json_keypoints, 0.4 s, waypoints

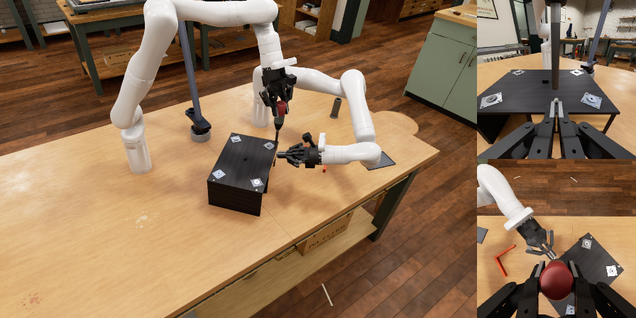R 446 100 373, 43 0 -90, 1 -100 0, 35. L 472 123 173, -74 -63 -25, -65 76 0, 2. Camera 1112 -519 932, -62 42 -66, 54 84 2
{"right": {"points": [394.4, 100.3, 481.4, 445.5, 128.2, 372.8, 445.8, 72.8, 372.9]}, "left": {"points": [560.0, 198.1, 203.0, 464.3, 131.1, 173.5, 478.9, 114.1, 173.4]}}

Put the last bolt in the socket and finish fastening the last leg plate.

{"right": {"points": [394.1, 100.5, 482.1, 445.2, 123.5, 373.5, 445.4, 77.6, 373.6]}, "left": {"points": [552.2, 192.0, 200.7, 457.0, 124.2, 171.6, 470.9, 108.0, 171.5]}}
